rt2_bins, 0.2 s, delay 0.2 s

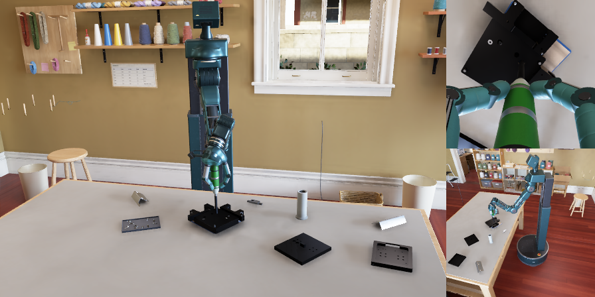R 556 32 912, 3 1 -100, -76 65 -2, 24, tips 0 -22 150, 17 10 150, -18 10 150. Base. Camera 2075 70 1548, -95 0 -30, 1 100 -3

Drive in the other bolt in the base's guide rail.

0 133 133 142 128 127 142 238 128 128 128 128 128 128 128 128 128 128 128 128
